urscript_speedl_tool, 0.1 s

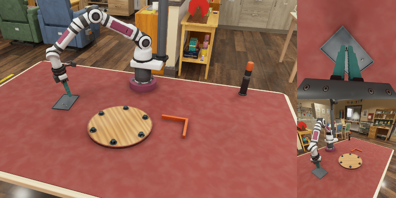R -432 682 1107, 14 99 10, 56 0 -83, 6. Camera 724, 1 54 84, 100 -1 0

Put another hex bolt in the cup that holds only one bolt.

speedl(in_tool([0.063, 0.077, 0.013, 0.08, 0.04, -0.71]), a=5)
rq_move(244)
